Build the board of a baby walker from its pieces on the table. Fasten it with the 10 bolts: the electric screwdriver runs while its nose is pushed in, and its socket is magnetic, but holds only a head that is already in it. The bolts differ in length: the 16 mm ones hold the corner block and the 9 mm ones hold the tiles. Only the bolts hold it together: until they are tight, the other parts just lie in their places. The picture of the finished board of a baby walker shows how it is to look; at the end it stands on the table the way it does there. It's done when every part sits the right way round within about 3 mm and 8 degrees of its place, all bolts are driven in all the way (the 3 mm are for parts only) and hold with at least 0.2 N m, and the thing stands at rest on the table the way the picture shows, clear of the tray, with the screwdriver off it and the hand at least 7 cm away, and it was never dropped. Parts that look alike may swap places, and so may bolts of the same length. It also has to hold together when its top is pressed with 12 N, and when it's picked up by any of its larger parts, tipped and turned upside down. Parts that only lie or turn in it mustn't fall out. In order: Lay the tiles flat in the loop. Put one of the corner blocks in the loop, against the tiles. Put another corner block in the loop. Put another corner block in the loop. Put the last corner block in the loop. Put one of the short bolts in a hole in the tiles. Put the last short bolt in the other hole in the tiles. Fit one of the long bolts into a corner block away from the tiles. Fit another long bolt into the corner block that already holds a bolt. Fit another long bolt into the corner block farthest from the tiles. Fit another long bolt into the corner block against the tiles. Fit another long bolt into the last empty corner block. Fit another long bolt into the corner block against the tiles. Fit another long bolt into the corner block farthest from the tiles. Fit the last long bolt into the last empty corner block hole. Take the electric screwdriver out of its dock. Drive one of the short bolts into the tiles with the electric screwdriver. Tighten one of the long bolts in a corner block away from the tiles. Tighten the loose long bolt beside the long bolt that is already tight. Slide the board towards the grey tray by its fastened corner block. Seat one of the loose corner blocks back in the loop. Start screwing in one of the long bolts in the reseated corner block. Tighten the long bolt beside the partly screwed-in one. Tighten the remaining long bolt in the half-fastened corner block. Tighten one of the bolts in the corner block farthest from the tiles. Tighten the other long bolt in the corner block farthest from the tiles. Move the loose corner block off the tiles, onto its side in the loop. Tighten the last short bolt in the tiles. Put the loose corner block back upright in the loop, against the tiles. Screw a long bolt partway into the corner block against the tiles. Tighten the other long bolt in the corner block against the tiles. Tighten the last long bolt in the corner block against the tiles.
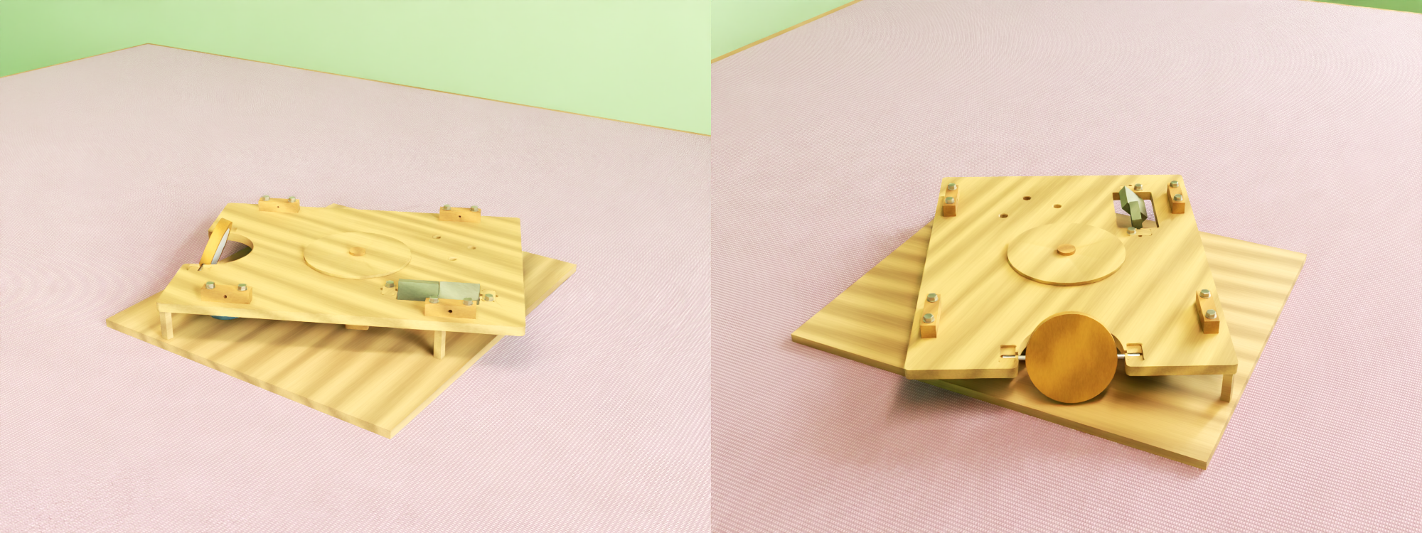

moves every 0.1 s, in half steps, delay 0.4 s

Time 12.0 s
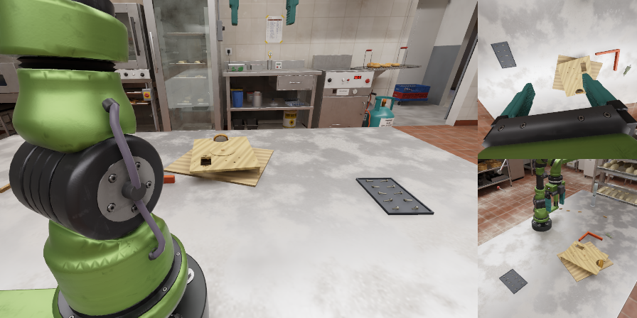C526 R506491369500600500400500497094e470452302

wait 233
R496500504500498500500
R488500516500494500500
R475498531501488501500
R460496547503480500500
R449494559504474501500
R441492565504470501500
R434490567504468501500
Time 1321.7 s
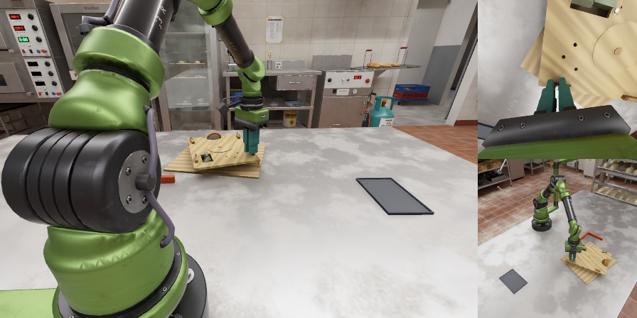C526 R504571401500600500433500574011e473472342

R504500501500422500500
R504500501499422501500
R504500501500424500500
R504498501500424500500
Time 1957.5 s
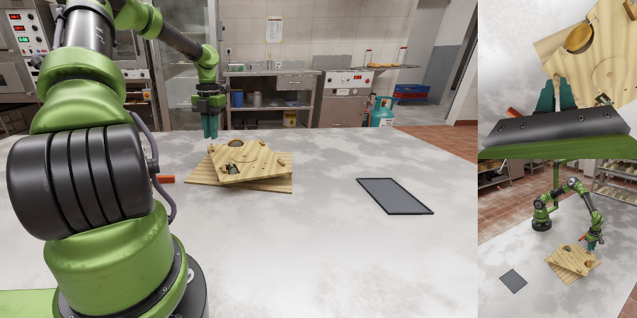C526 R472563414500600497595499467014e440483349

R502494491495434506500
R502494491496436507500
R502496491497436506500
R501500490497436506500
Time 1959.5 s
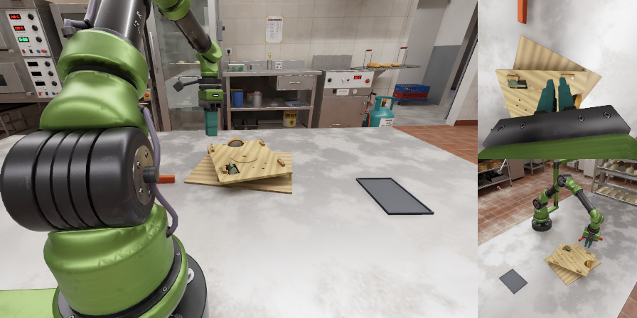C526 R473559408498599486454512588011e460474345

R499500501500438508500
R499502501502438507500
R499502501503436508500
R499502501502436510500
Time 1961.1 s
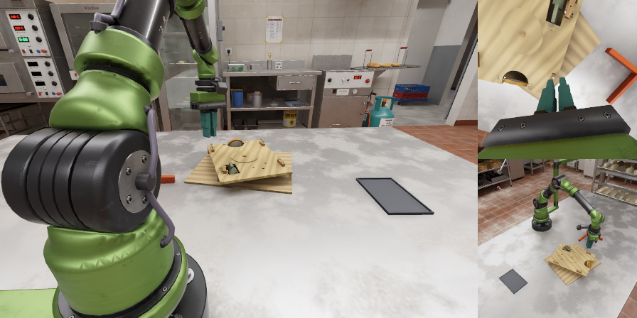C526 R472560409499599489431491428011e471473344

R497506506504436504500
R497508506506436503500
R499510507506436503500
R499512507506436503500
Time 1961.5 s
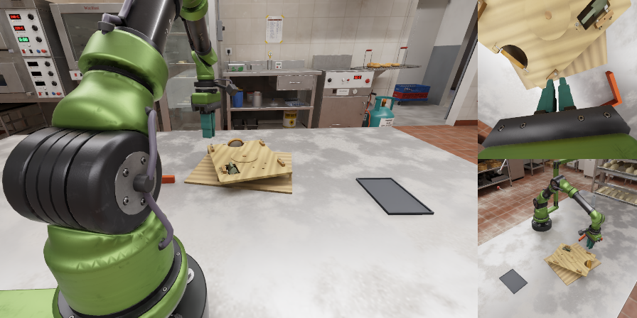C526 R471561411499600492472492404011e473473344

R498514509504436501500
R499516510504440501500
R498514509504448501500
R499510507504462501500
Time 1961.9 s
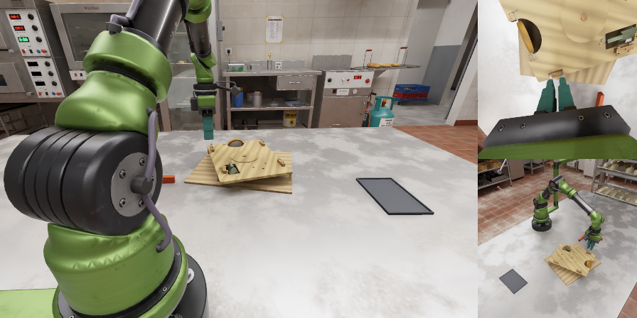C526 R471563412500600496520496402011e476474344

R499506504503476500500
hold
hold
R500500500500500500500
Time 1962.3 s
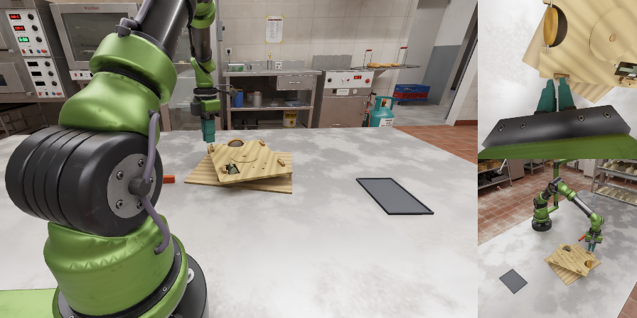C526 R470566414500600499558499418011e478476345

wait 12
R503502500
R504504498
R504504498
hold
R501500499
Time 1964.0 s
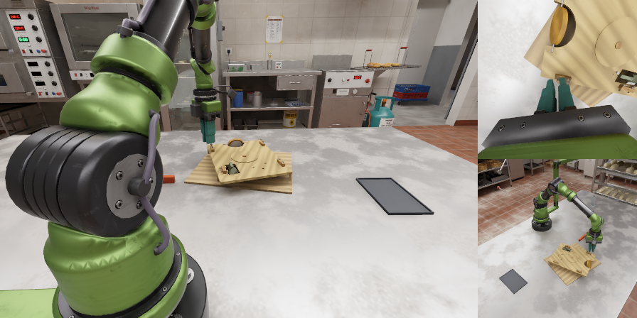C526 R470567414500600500563500423011e479476345

hold
R500500500
hold
hold
R500502500
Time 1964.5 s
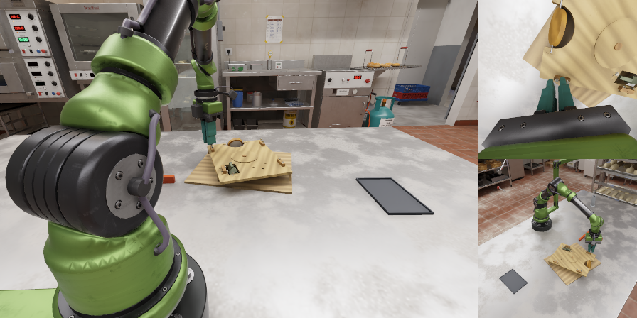C526 R471568414500600500563500423011e479476345

R499504501
R500506500
R500506500
R501508499
R500508500
R500506500
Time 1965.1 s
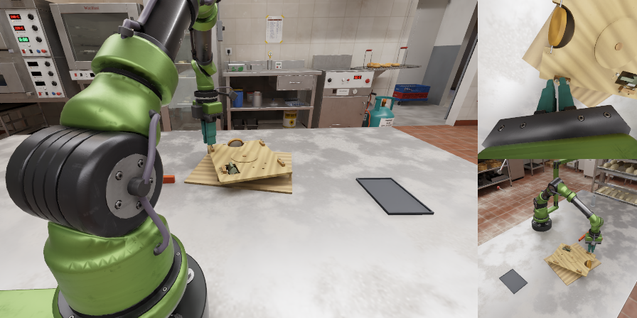C526 R471568414500600500563500423011e479476345

R500504500
R500504500
hold
hold
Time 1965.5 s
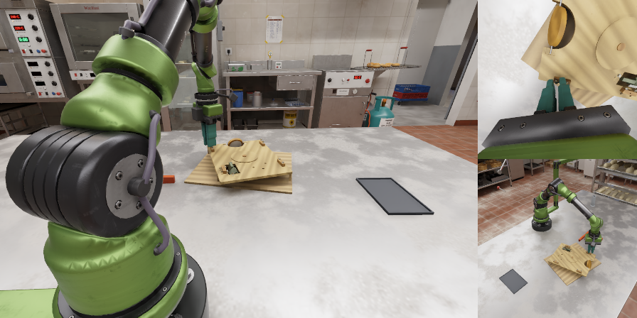C526 R471570414500600500563500423011e480477345

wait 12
R500500500501498499497
R500500500501498499508
hold
hold
R500500500500500500497
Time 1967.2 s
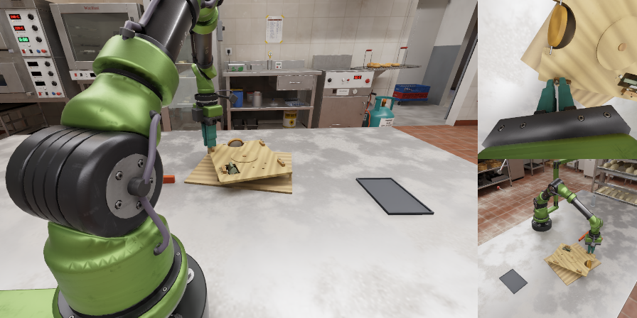C526 R471570414500600500563500423011e480477346

hold
hold
hold
hold
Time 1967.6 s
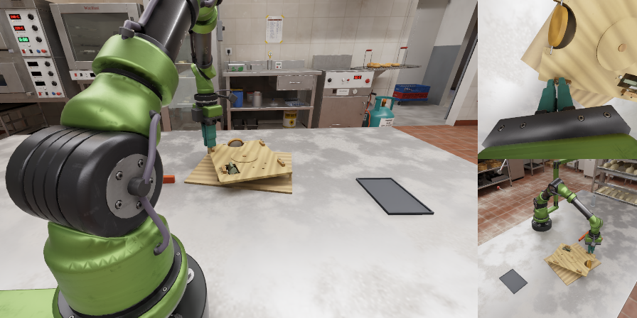C526 R471570414501600500564500423009e479477345

hold
R500500500500504500500
R501500501501516501500
R500500503501532501500
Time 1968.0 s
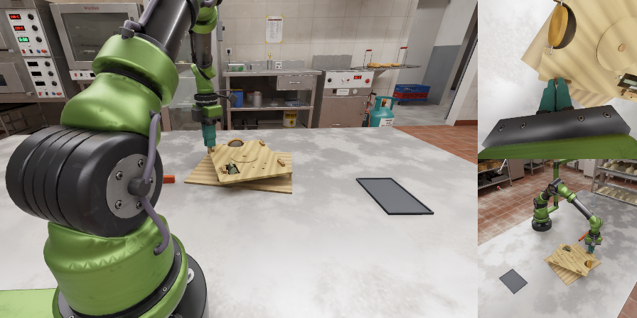C526 R471570414501600500564500423006e479477345

R500500503500554500500
R499500504500570500500
R500500506500576500500
R502500504500576500500
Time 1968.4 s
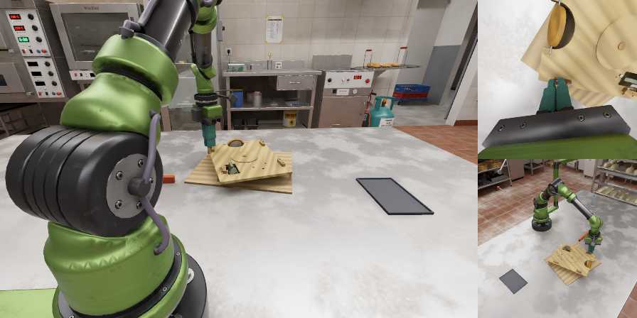C526 R471570414500600501560500420006e479477345

R502500504500578500500
R502500504500578500500
R502500504500578500500
R502500504501578499500
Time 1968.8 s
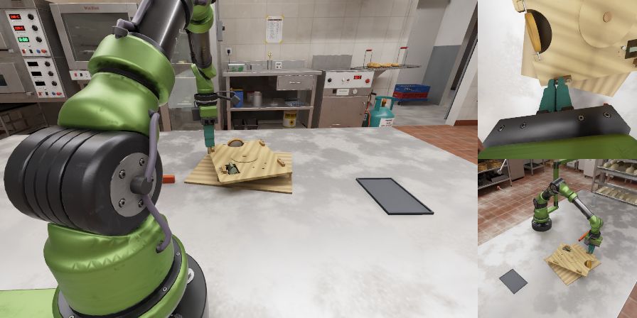C526 R471570415500600500518500402006e476476346

R502500504501578499500
R500500503500576500500
R502500504500576500500
R503500503500578500500
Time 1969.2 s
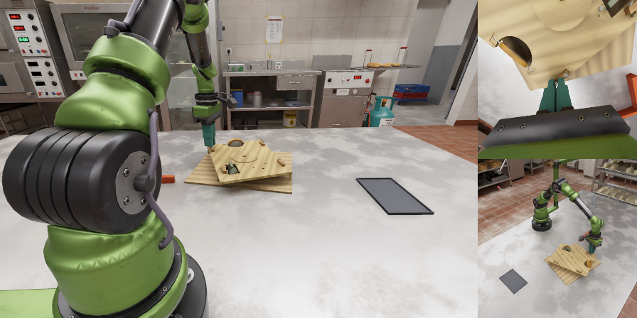C526 R471570416500600500462500408006e473476347

R503500503500578500500
R504502501500576500500
R504500501500576500500
R504500501500578500500
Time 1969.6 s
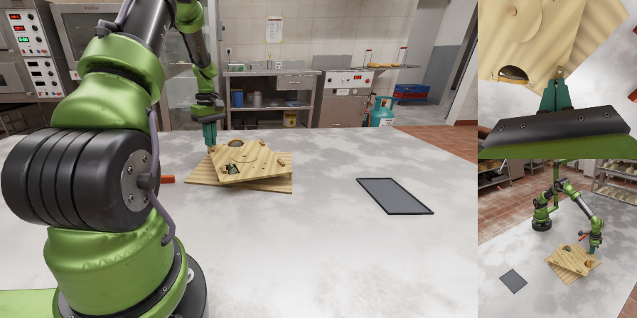C526 R471570416500600500418500443006e469476347

R504500498501578499500
R504500498501578499500
R504500498500578500500
R503500497500578500500
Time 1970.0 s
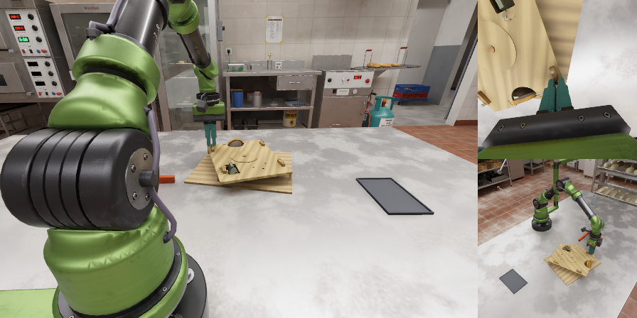C526 R472570416500600500400500497006e466477348

R501500499500576500500
R501500499500576500500
R501500499500578500500
R503502497500578500500
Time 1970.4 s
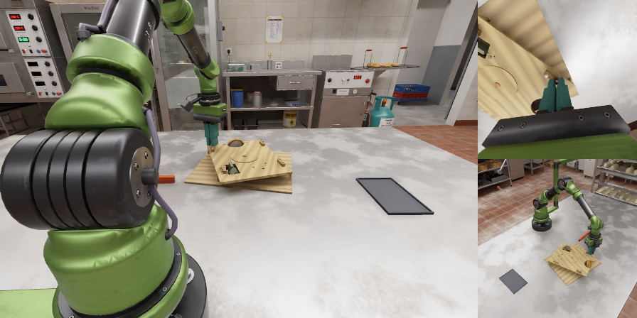C526 R473570416500600500414500552006e462477348

R503502497500578500500
R501502499501574499500
R500502497501560499500
R500502497500544500505
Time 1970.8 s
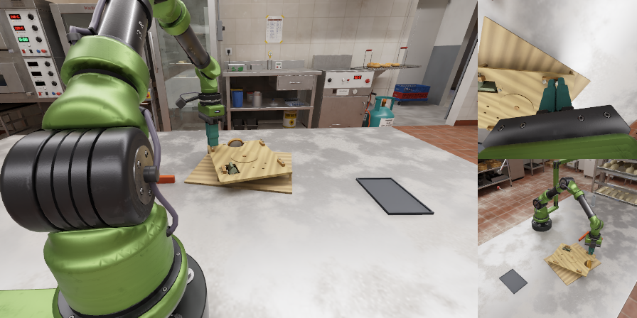C526 R473570416500600500456500590006e458477348

R501502499500524500500
hold
hold
R500502500500500500500
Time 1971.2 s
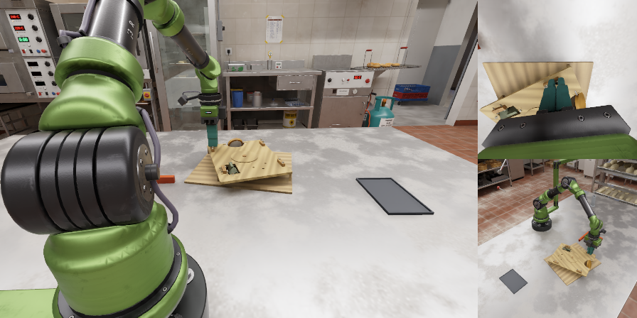C526 R473570415500600500507500600006e454478348

hold
R500500500500498500500
R500498500500484500500
R501498501500466500500
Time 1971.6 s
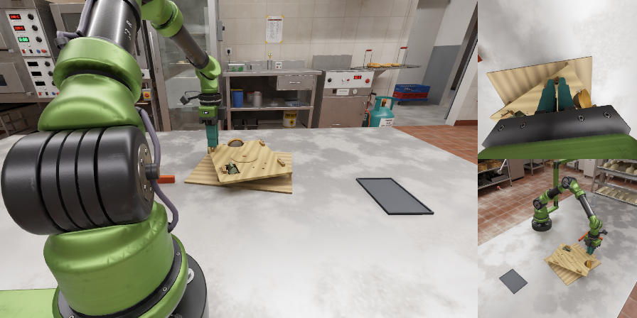C526 R473570415500600500518500598010e453478348

R500500503500446500500
R502500504500430500500
R500498506500424500500
R500498506500424500500
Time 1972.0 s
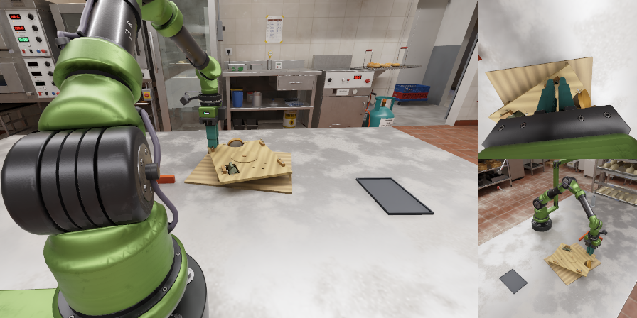C526 R473570415500600500514500599011e454478348

R499500504500422500500
R497500503500422500500
R499500501500422500500
R497500500500422500500
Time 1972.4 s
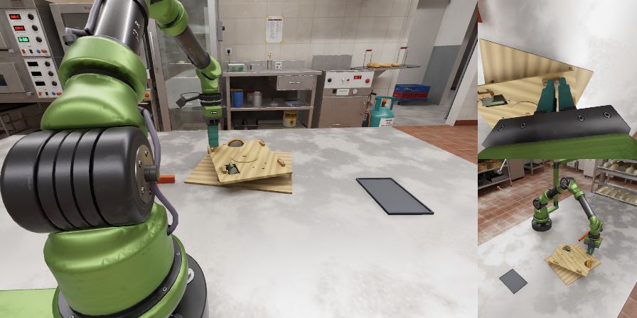C526 R474570416500600500467500594011e457478348

R496500502500424500500
R496500502500424500500
R496500502500422500500
R494500500500422500500
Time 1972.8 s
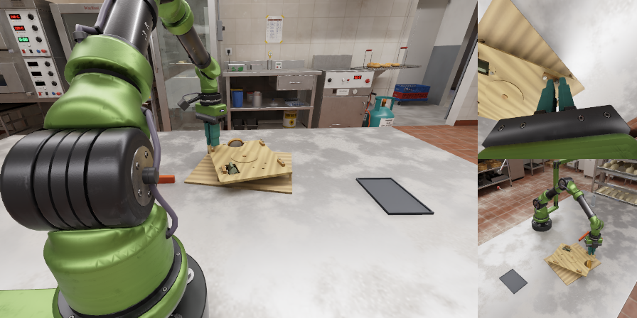C526 R473570416500600500421500561011e461477348

R497500500500422500500
R496500499500422500500
R496500499500424500500
R496500499500424500500
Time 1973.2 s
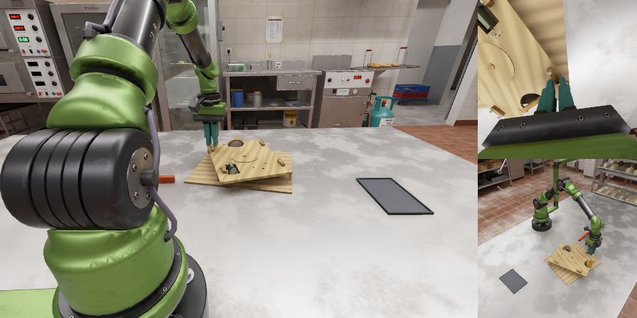C526 R472570416500600500400500509011e465477348

R497500497500422500500
R498500496500422500500
R497500497500422500500
R497500497500422500500
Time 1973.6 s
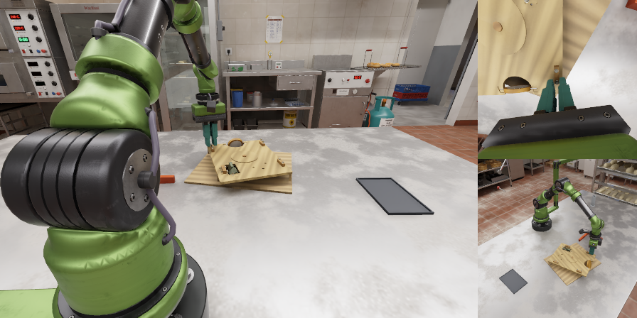C526 R471570416500600500411500454011e469477347

R498500496500424500500
R498498496501424499500
R500498497501422499500
R501500496499422499500
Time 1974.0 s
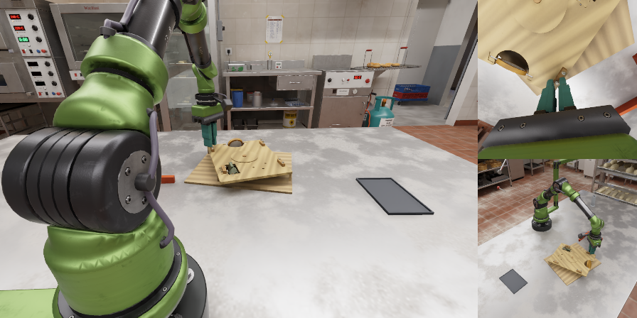C526 R471570416500600500451500413011e472476347

R501502496499422499500
R501500496500426500500
R503500497500438500500
R503500500500456500500
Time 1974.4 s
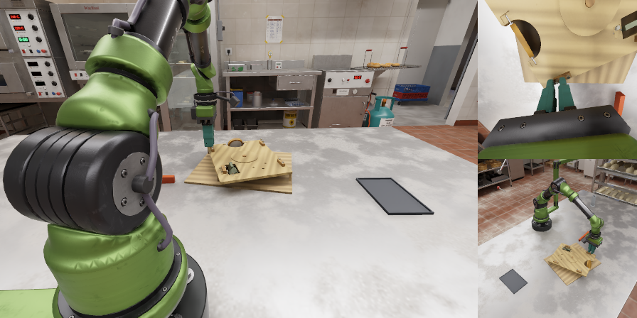C526 R470570415500600501506501400011e476476346

R500500500500476500500
hold
hold
hold
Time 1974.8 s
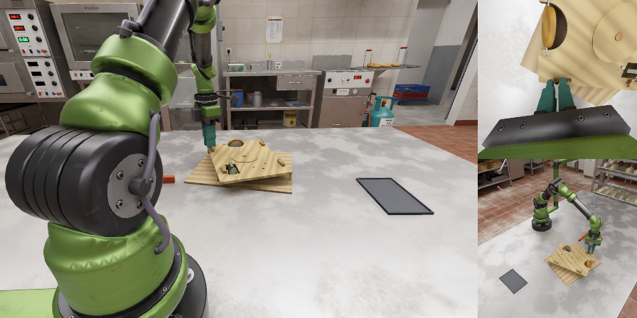C526 R471570414501600501556500417011e479477345

hold
hold
hold
hold
hold
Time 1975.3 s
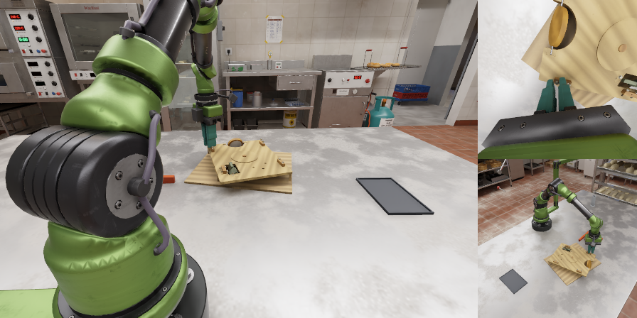C526 R471570414501600501564500423011e480477345

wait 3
R500500500500500500497
hold
hold
R500500500500500500508
R500500500500500500497
hold
hold
R500500500500500500497
hold
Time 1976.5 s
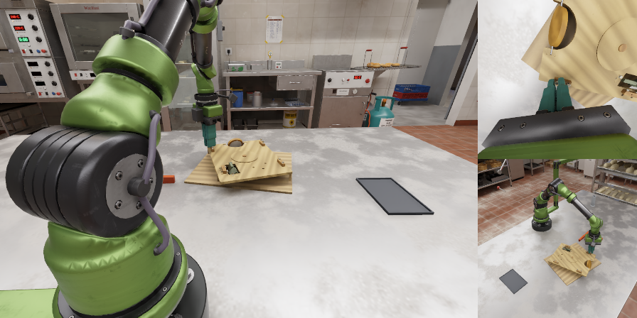C526 R471570414501600501564500423007e480477345

hold
hold
R500500500500510500500
R500500500500526500500
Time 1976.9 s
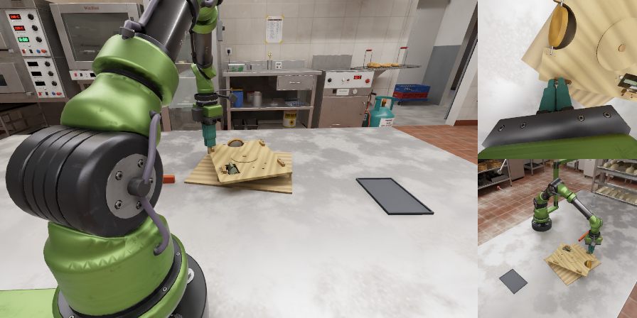C526 R471570414501600501564500423006e480477345

R499500501500546500500
R499502501499564501500
R497502503500574500500
R497502503500576500500
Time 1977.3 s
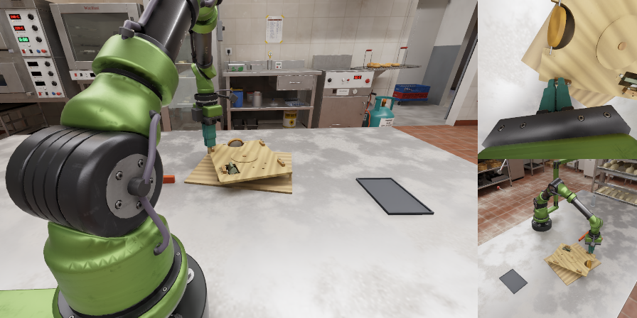C526 R471570414501600501560500420006e479477345

R500502503500578500500
R500502503500578500500
R502502504500578500500
R502502504500578500500
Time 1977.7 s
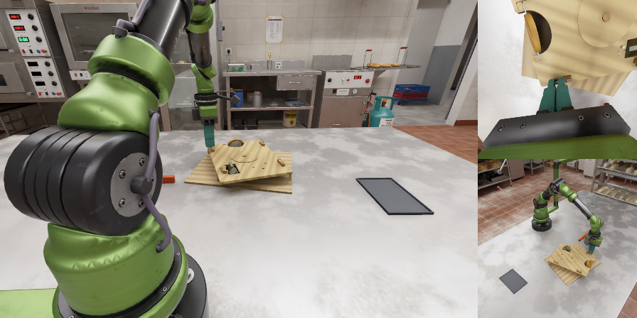C526 R471570415501600500517500401006e477476346

R502502504500578500500
R502502504501576501500
R503502506501576501500
R504502504500578500500
